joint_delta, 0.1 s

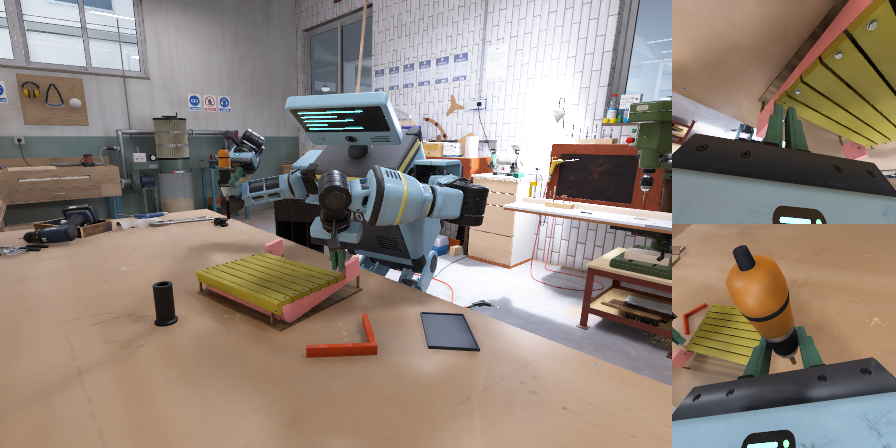R joints 99 54 -24 134 -113 94 40, 513 -246 1025, 77 28 -57, 33 -94 -1, 35. L joints 127 38 -83 84 -66 102 70, 529 192 854, -35 -21 -91, 36 -93 8, 6. Torso joints 263. Base. Camera 1240 719 1153, -78 -59 -22, -60 80 0

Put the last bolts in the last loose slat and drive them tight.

R501500501501501500501465 L497494499485501502492494
